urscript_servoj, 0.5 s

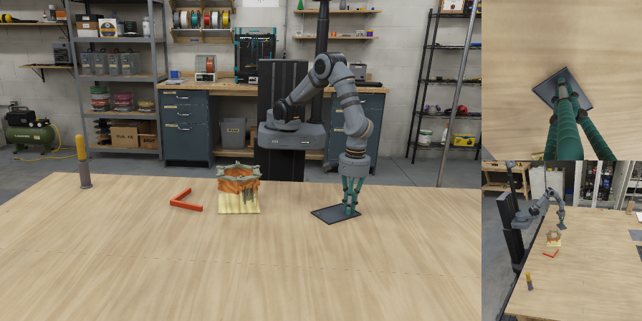R joints -9 -27 41 108 -9 37 -106, 512 240 15, 0 0 -100, 73 68 0, 10. Torso joints 679. Base. Camera 1678 -31 595, -94 -9 -33, -10 100 0
servoj([-0.1607, -0.4643, 0.7133, 1.8767, -0.1651, 0.6403, -1.8549])
rq_move(236)
set_torso([0.679])
set_base([0.000, 0.000, 0.0000])

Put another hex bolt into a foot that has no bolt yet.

servoj([-0.1708, -0.4551, 0.6714, 1.8853, -0.2198, 0.6932, -1.8088])
rq_move(245)
